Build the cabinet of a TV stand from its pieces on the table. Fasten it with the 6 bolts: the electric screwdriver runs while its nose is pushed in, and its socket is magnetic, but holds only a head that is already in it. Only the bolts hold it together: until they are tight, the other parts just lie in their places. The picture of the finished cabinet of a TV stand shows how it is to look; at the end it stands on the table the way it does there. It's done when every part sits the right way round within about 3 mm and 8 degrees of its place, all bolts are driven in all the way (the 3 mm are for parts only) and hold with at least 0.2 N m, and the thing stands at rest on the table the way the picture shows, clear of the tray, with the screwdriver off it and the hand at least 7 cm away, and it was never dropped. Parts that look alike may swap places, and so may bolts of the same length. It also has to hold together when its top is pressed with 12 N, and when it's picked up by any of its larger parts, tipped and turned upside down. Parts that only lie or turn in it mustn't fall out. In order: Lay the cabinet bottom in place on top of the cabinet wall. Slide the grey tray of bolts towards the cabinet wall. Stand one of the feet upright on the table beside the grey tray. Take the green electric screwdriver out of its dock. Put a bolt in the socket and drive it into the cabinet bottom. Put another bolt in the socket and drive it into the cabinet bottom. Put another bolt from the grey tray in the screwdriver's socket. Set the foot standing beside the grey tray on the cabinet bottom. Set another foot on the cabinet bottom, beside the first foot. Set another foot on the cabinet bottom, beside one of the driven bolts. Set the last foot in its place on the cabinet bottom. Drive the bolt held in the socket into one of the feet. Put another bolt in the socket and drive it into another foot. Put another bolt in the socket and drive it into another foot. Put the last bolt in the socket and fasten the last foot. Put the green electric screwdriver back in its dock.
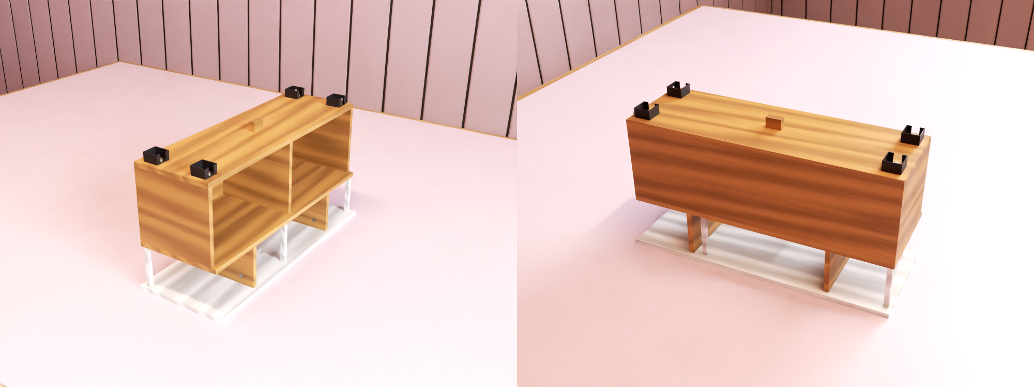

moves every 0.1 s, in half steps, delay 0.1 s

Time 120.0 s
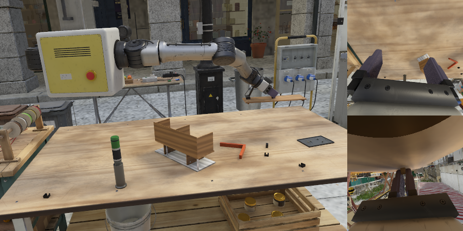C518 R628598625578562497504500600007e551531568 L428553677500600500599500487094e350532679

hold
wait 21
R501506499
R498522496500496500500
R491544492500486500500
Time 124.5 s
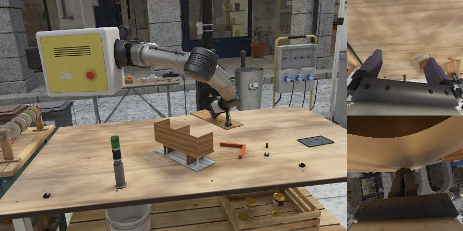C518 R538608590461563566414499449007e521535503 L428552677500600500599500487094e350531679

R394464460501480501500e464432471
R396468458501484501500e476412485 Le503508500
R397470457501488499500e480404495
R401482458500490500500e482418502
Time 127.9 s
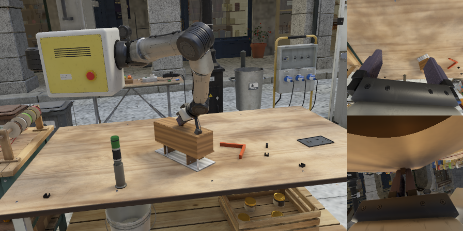C518 R499610573449563559424499435007e517514500 L428552677500600500599500487094e350532679

hold
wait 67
R499500501500500500519
hold
R500500500
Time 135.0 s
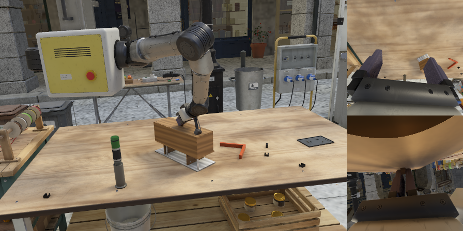C518 R499611573450563559424500435007e517514500 L428552677500600500599500487094e350532679

hold
hold
hold
R500498500
R500484500
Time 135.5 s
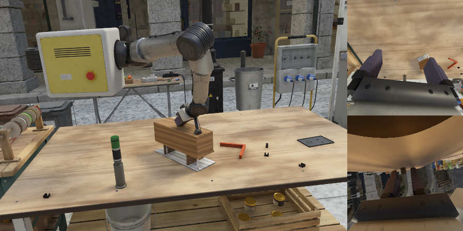C518 R499611573450563559424500435026e517514500 L428552677500600500599500487094e350532679

R500472500
R509466503
R520472508
R547488517
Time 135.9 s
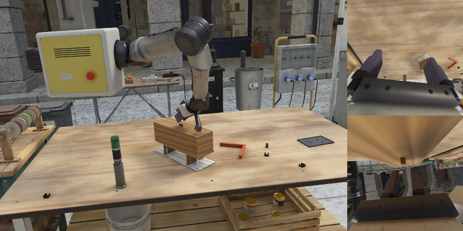C518 R500605573450563559424499435026e515510500 L428552677500600500599500487094e350532679

R574506527
R593514533
R598514533
R603510532
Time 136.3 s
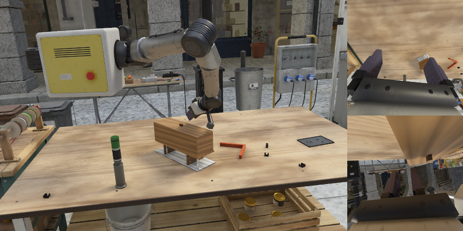C518 R515606579449563559424499435026e520512504 L428552677500600500599500487094e350532679

R607506530
R608500529
R607494527
R604490525
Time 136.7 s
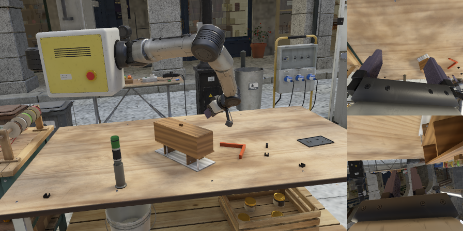C518 R537607585449563559424499435026e529518511 L428552677500600500599500487094e350532679

R605486523
R604480522
R602476520
R602470520
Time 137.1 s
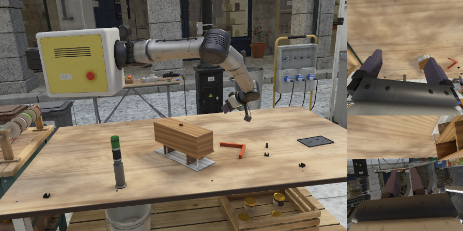C518 R559603590449563559424499435026e536521520 L428552677500600500599500487094e350532679

R602466520
R598462519
R595458516
R591452512
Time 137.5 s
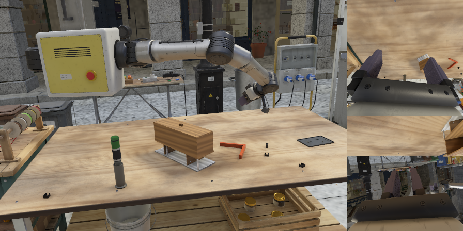C518 R580595595449563559424499435026e542524531 L428552677500600500599500487094e350532679

R581452511
R560462507
R537476505
R517488502
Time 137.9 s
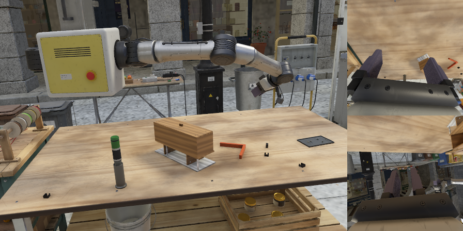C518 R595586597449563559424499436026e547527544 L428552677500600500599500487094e350532679

hold
hold
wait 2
R500502500
R500508500 L500506500
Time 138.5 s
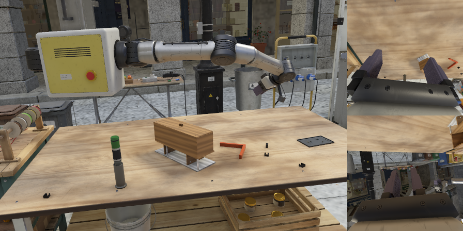C518 R596586597450563559423499436026e548527546 L428552677500600500599500487094e350532679

R500518500e500518500 L500518500
R500530500e500534497 L500532500
R500540500e500546497 L500542500e500544500
R500548500e499552499 L500548500e500550500
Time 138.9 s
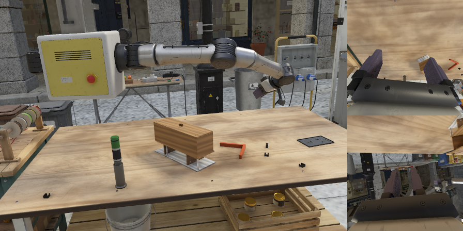C518 R596590597450563559423499436026e548531546 L428557677500600500599500487094e350535679

R500558500e500560500 L500558500e500558500
R500566500e500566500 L500566500e500566500
R500572500e500570500 L500570500e500572500
R500574500e500574500 L500572500e500574500
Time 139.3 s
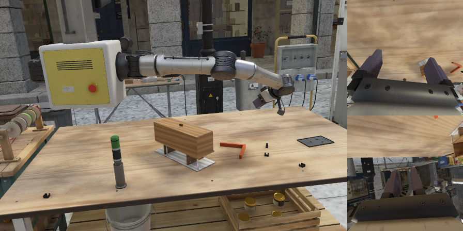C518 R596603597450563559423499436026e548543546 L428570677500600500599500487094e350547679

R500574500e500574497 L500574500e500574503
R501572499e500572497 L500574500e500572503
R501568499e500568497 L500568500e500570503
R500562500e501562496 L500562500e500564506
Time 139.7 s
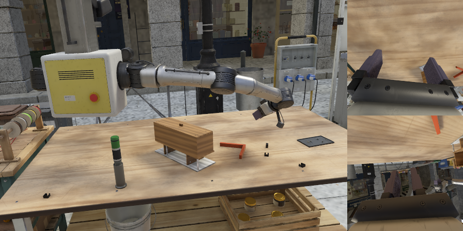C518 R596618597450563559423499436026e547559546 L428585677500600500599500487094e350563679

R500556500e501554496 L500554500e500556506
R500546500e501544496 L500544500e500546506
R501534501e503534497 L500534500e502536507
R501522501e503522497 L500522500
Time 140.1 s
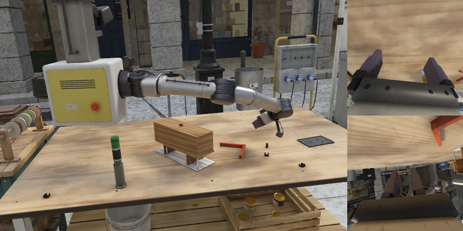C518 R596629597450563559423499436026e547570546 L428596677500600500599500487094e350574679

L500510500
R500502500
hold
hold
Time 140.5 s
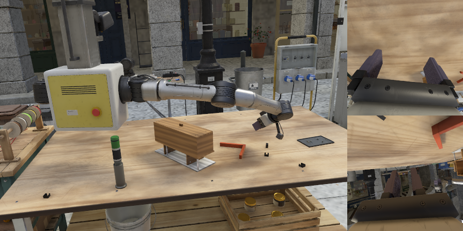C518 R596631597450563559423499436026e547573546 L428598677500600500599500487094e350578679

hold
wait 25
R503498503500502500490
R513492512500512500500
R526486522501528501500
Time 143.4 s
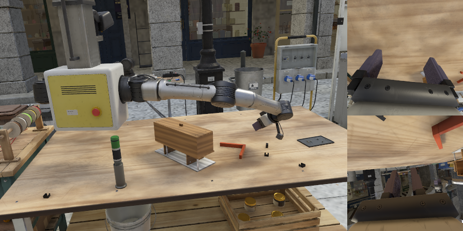C518 R597631597450563559423499436026e547573546 L428598677500600500599500487094e350578679

R547480529503548503500
R567474531504564501500
R580476527506576500500
R584480519507580501500
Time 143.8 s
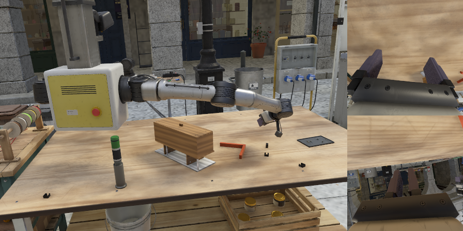C518 R605627603470562573407499462016e547573544 L428598677500600500599500487094e350578679

R585486512507582501500
R586490508507582498500
R588498504507582496500
R588504498507582496500
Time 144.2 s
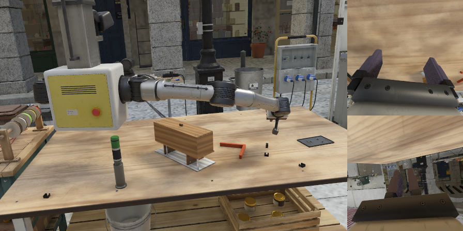C518 R622624607514558580402499518016e545571539 L428598677500600500599500487094e350578679

R586512494506582497500
R580520491504578496500
R562520493503558494500
R541520492501540496500
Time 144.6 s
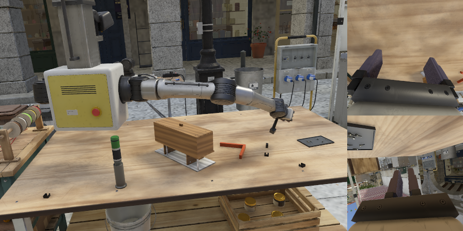C518 R640626606557554562427499569016e547569544 L428598677500600500599500487094e350578679

R531518491500530497500
R530516492500528497500
R530514495501528499500
R531526494501530499500
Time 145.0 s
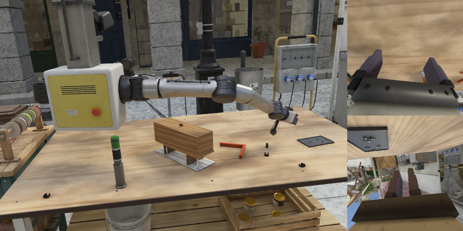C518 R648629605572551546446499584016e549569552 L428598676500600500599500487094e350578679

R538554486500540497500
R539572485500542497500
R525566491500528497500
R511546497500512497500
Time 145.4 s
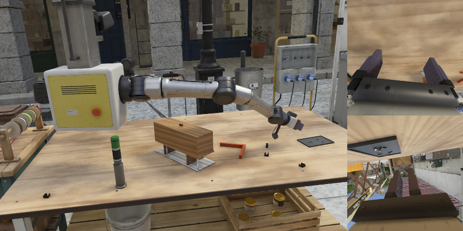C518 R655639603582550527469499595016e551575567 L428598676500600500599500487094e350578679

R503524494
hold
hold
hold
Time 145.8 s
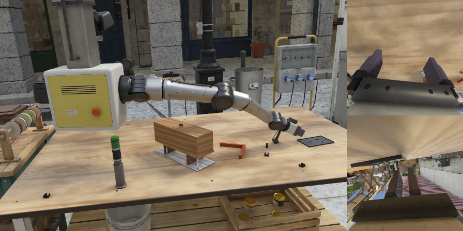C518 R656645603584549523474499597016e550582572 L428598676500600500599500487094e350578679

hold
hold
hold
hold
hold
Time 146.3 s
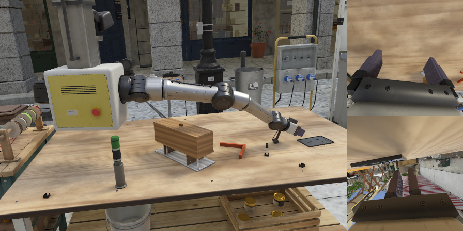C518 R656645603584549523474499597016e550582573 L428598677500600500599500487094e350578679

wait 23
R501502501
R501510501
R500520503
R499526501499502501500
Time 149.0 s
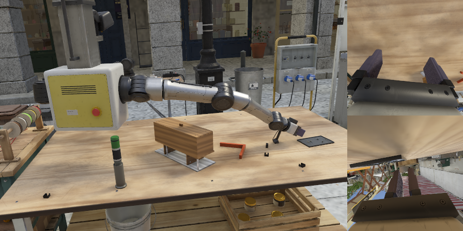C518 R657646603584549523474499597016e550583573 L428598677500600500599500487094e350578679

R499526501
R500518500
R499512499
R499506499
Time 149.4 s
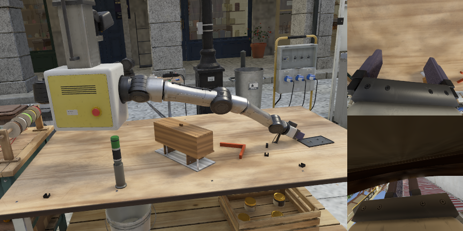C518 R656650603584550522475500597016e548589576 L428598677500600500599500487094e350578679

R500504500
R499504501500500500500
R497504503500500500484
hold
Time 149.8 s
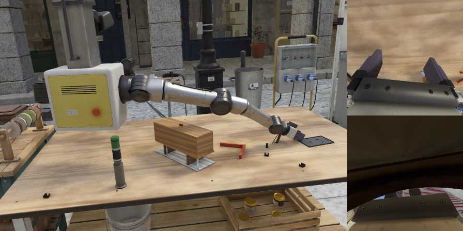C518 R657651603584549521476500597016e548589576 L428598677500600500599500487094e350578679

hold
hold
hold
R497504500
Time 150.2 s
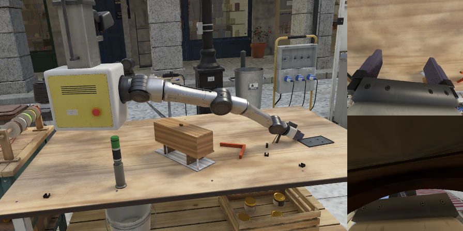C518 R657651603585549521476500597003e548589576 L428598677500600500599500487094e350578679

hold
hold
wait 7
R497502500
R499498499
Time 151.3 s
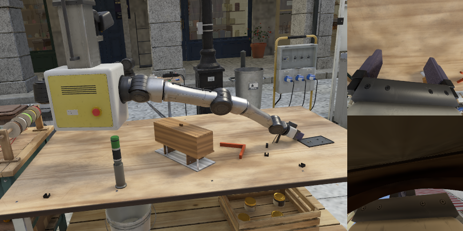C518 R657651603585549522476499597003e548589576 L428598677500600500599500487094e350578679

R499494499
R497490500
R493490504
R487492507
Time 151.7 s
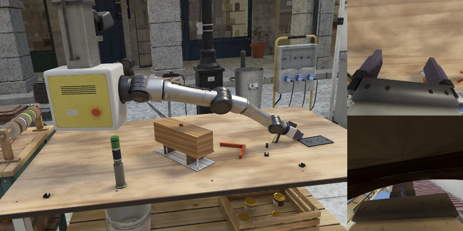C518 R656650603584549522475500597003e549588576 L428598676500600500599500487094e350578679

R475496512
R459496516
R447496524
R441496527
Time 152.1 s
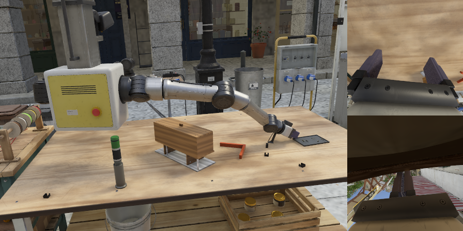C518 R650649606584549521476500597003e550580571 L428598677500600500599500487094e350578679

R441498530
R440498531
R437498531
R437498528
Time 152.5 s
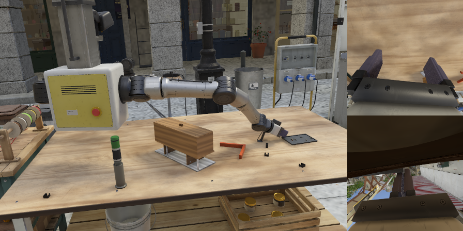C518 R637649611585549521476500597003e550573564 L428598677500600500599500487094e350578679

R438498527
R437498525500496500500
R436498527
R436498527
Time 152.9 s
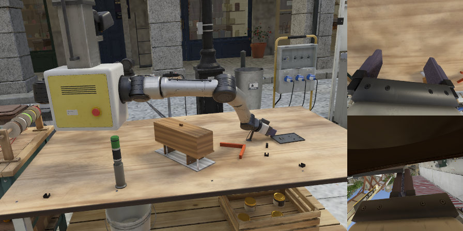C518 R624649616584549522475500597003e550570559 L428598677500600500599500487094e350578679

R434500528
R434500528501498501500
R437500528501496501500
R436498527500496500500
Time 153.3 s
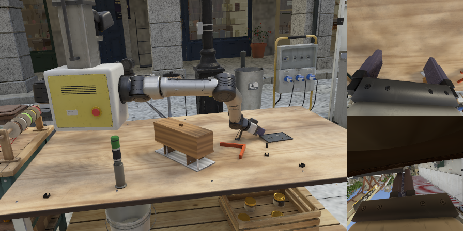C518 R610649622584549523474499597003e550568558 L428598677500600500599500487094e350578679

R434498525
R433500527500498500500
R434500525501496501500
R434500525
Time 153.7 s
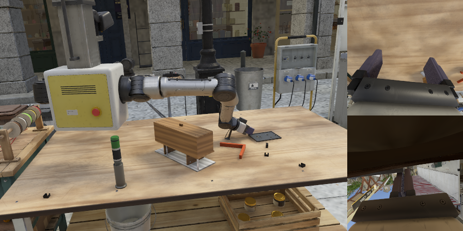C518 R596649627584549524472500596003e550568558 L428598677500600500599500487094e350578679

R435500524
R434500525500498500500
R434498525
R434498525500496500500
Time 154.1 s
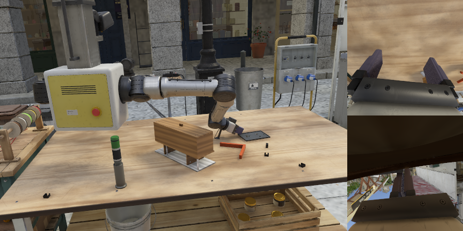C518 R583649631583549526471499596003e550570560 L428598677500600500599500487094e350578679

R435498524
R435498524
R433498524500498500500
R431498526
